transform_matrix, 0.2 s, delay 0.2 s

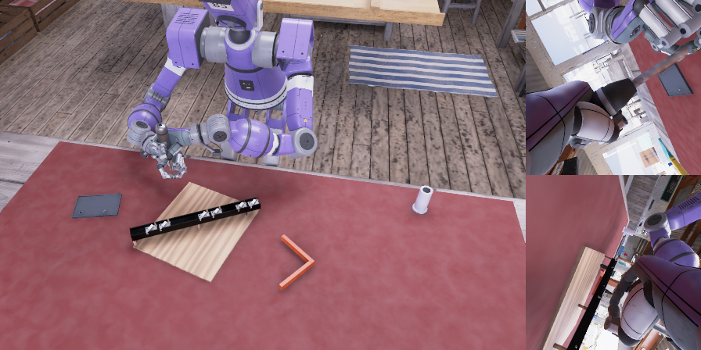R 487 -142 80, 89 38 -26, -39 92 0, 0, tips 18 39 106, 20 51 108, 6 44 65, -10 42 57. L 547 -170 222, 84 -50 -22, 51 86 1, 0, tips 36 -65 102, 20 -36 70, 5 -35 69, -9 -32 65. Base. Camera 1408 366 1082, -70 -16 -70, -21 98 -1
right matrix: -0.238 -0.393 0.888 0.487 -0.099 0.920 0.380 -0.142 -0.966 0.003 -0.258 0.080; gripper: 0.000; thumb: 0.018 0.039 0.106; index: 0.020 0.051 0.108; middle: 0.006 0.044 0.065; ring: -0.010 0.042 0.057
left matrix: -0.187 0.511 0.839 0.547 0.117 0.859 -0.498 -0.170 -0.975 0.005 -0.220 0.222; gripper: 0.000; thumb: 0.036 -0.065 0.102; index: 0.020 -0.036 0.070; middle: 0.005 -0.035 0.069; ring: -0.009 -0.032 0.065
base: 0.000 0.000 0.000

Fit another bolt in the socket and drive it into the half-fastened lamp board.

right matrix: -0.238 -0.393 0.888 0.486 -0.099 0.920 0.380 -0.141 -0.966 0.002 -0.258 0.080; thumb: 0.018 0.042 0.104; index: 0.020 0.047 0.106; middle: 0.006 0.044 0.064; ring: -0.010 0.041 0.058
left matrix: -0.210 0.519 0.829 0.545 0.113 0.855 -0.506 -0.172 -0.971 -0.013 -0.239 0.220; thumb: 0.034 -0.071 0.099; index: 0.021 -0.044 0.056; middle: 0.005 -0.043 0.058; ring: -0.009 -0.042 0.052
